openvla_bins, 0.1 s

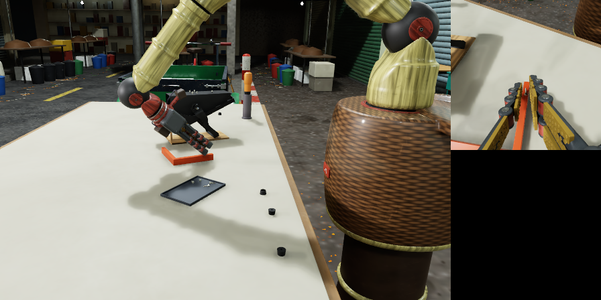R -71 -13 1146, 62 49 61, 57 26 -78, 13. Base. Camera 400, 1 -95 -31

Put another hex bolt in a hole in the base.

127 129 128 139 133 113 25 128 128 128
